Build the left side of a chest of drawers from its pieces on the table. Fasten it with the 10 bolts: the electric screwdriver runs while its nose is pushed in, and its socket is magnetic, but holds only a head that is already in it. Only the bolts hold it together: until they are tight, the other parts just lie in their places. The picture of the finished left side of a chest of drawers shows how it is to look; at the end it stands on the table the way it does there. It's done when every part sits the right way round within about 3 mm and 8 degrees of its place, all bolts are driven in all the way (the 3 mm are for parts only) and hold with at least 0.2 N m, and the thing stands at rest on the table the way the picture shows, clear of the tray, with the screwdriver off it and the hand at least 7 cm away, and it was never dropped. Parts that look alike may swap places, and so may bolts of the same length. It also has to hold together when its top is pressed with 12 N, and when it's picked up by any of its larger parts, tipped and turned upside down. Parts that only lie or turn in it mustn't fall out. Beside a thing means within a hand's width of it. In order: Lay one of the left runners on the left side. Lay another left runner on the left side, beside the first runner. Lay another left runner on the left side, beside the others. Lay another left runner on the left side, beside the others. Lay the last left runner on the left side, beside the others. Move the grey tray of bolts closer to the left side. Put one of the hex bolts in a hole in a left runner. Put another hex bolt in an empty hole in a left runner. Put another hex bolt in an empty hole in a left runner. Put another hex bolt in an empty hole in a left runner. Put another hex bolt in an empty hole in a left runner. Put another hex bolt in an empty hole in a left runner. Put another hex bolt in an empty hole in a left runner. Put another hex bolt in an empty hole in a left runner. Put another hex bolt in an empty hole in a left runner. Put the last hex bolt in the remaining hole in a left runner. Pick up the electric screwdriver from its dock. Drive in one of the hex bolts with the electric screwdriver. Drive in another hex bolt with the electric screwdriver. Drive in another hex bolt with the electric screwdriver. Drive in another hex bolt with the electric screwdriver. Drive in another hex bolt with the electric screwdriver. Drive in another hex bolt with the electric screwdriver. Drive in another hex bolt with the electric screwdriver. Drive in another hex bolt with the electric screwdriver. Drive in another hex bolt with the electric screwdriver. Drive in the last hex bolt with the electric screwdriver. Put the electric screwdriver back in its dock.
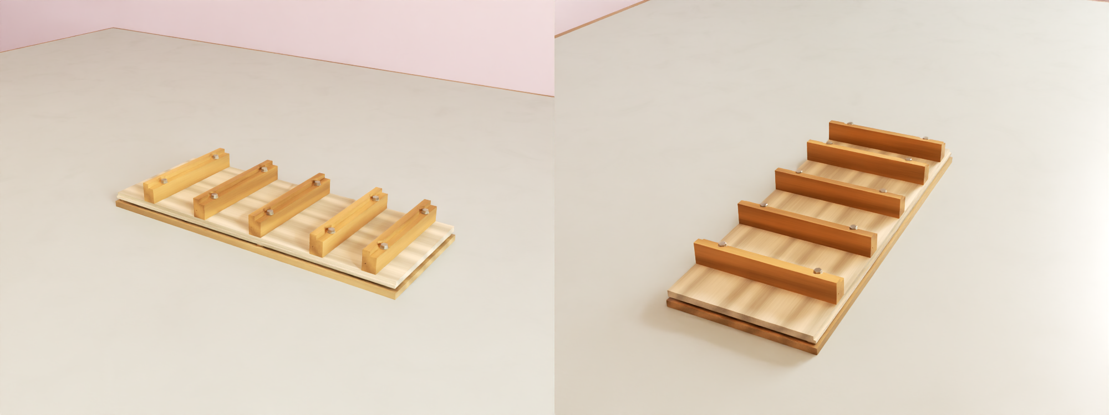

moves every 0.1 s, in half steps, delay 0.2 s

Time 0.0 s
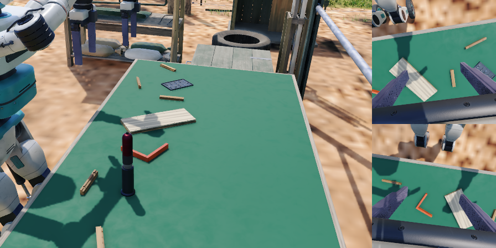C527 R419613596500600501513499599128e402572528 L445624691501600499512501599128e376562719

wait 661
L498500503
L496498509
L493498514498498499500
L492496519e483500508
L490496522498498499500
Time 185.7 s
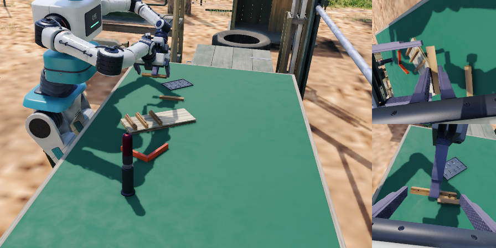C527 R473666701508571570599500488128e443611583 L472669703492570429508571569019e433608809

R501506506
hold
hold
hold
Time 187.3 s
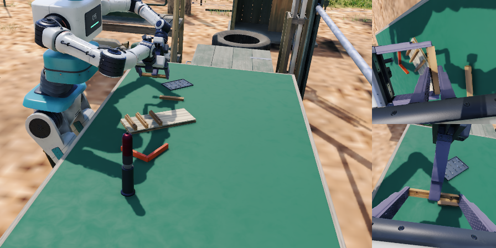C527 R473669704508571570599500488119e444613586 L472669703492570429508572569029e433608809

L501496503
L502490508
L503478521
L506468538503500499500
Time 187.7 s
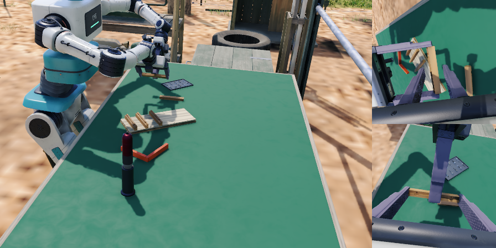C527 R473669704508571570599500488119e444613586 L472668703492570429508572569045e433607809

R501500498500498500500 L510466553507500500500
R503502495497494501500 L519470565513500499500
R504504491494490501500 L526480573518500498500e484478509
R502504487494486501500 L530490573521500497500
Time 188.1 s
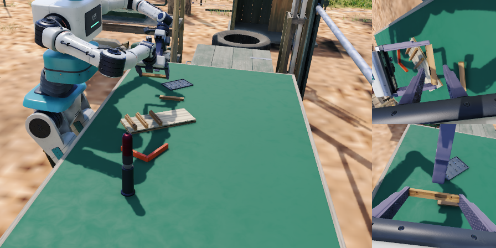C527 R473669704507571570599500489119e444613586 L474661713493573432508569572045e429605812

R502506479493478500500 L531498572526500498500
R503510473488472499500 L534502571528500497500
R506508470488468499500 L536504572529500496500
R506508470488464499500 L533506573529500496500
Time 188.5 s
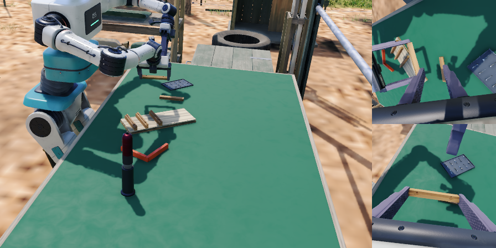C527 R474670700498575566600500503119e444612587 L481659729494583445509555583045e427601813

R507508468488464497500 L535504574528500497500
R508508470486466496500 L536506572530500498500
R510508468486466496500 L537506571531500497500e519486489
R510508468487464494500 L536506572529500496500
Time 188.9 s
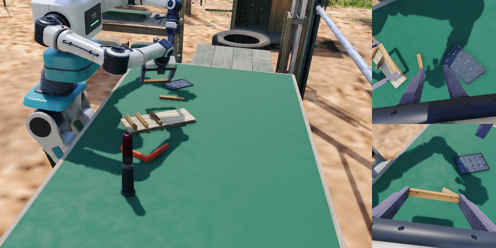C527 R475672693482581557596500529119e447612591 L488660746496593464510536593045e429600812

R510512468488464492500 L533504570529500496500
R508514467488466492500 L529502565527500496500
R511510466488466492500 L525500556521502497500
R511508466488464492500 L520500545518500498500
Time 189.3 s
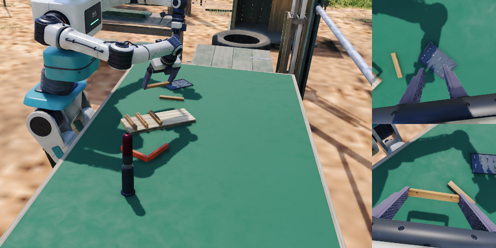C527 R477674686472586543584500554119e449610597 L496661761499599486511514598045e433598810

R512510467491464492500 L515500532514500497500
R512510467492466490500 L509500518508500498500
R512510467491466489500 L505500511506500499500
R514508468491464489500
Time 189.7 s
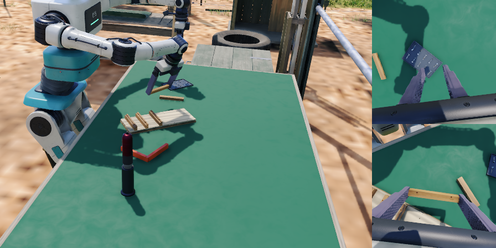C527 R480676679468591528566500575119e452608603 L500661770500600497512502599045e435597808

R515508467493464488500
R516508465493466488500
R513508466495466489500
R513508470496464488500
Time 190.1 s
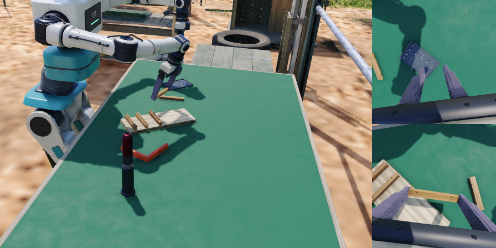C527 R483678672471595514543500590119e453606606 L500661771500600499512501599045e435597808

R514508468497464486500
R516508470497466486500
R517508471498466489500
R517508471499466487500
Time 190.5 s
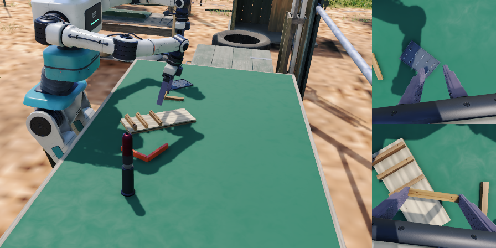C527 R486680665478597504517499599119e452605605 L500661771501600499512501599045e435597808

R517508471499466487500
R514508471501466488500
R515512474502466487500
R514518476503466488500
